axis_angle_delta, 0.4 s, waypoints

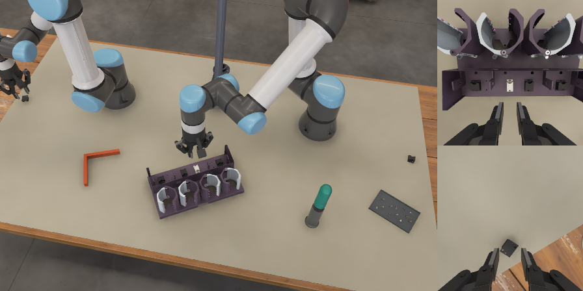R 160 -793 816, 1 1 -100, 83 -56 0, 36. L 355 -11 877, 0 -2 -100, 52 -86 1, 22. Camera 1122 219 2011, -58 -11 -81, -19 98 0

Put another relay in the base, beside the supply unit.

right position: -0.4 -0.3 -1.0; rotation: 0.00 0.01 -1.00 30.3
left position: -0.6 -0.3 3.2; rotation: 0.58 0.81 0.05 0.4
